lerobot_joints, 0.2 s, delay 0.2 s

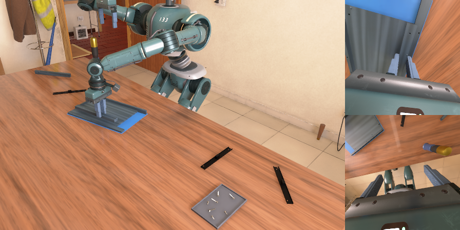R joints 109 35 -65 111 -59 115 -93, 328 -128 339, 0 0 -100, 0 -100 0, 110. L joints 97 22 -118 62 -71 72 143, 586 176 45, -1 -1 -100, 95 30 -1, 20. Torso joints 298. Base. Camera 1096 1150 647, -60 -62 -50, -73 69 2
{"right_j1.pos": 109.4, "right_j2.pos": 35.2, "right_j3.pos": -65.3, "right_j4.pos": 111.4, "right_j5.pos": -59.4, "right_j6.pos": 115.5, "right_j7.pos": -93.2, "right_grip.pos": 100, "left_j1.pos": 97.4, "left_j2.pos": 21.9, "left_j3.pos": -117.8, "left_j4.pos": 62.2, "left_j5.pos": -70.9, "left_j6.pos": 71.5, "left_j7.pos": 142.9, "left_grip.pos": 18, "t1.pos": 297.9, "forward.pos": 0.0, "left.pos": 0.0, "turn_left.pos": 0.0}

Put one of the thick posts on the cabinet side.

{"right_j1.pos": 109.3, "right_j2.pos": 35.3, "right_j3.pos": -65.3, "right_j4.pos": 111.4, "right_j5.pos": -59.4, "right_j6.pos": 115.5, "right_j7.pos": -93.2, "right_grip.pos": 100, "left_j1.pos": 96.6, "left_j2.pos": 21.8, "left_j3.pos": -118.0, "left_j4.pos": 62.0, "left_j5.pos": -71.3, "left_j6.pos": 70.7, "left_j7.pos": 142.8, "left_grip.pos": 0, "t1.pos": 297.9, "forward.pos": 0.0, "left.pos": 0.0, "turn_left.pos": 0.0}
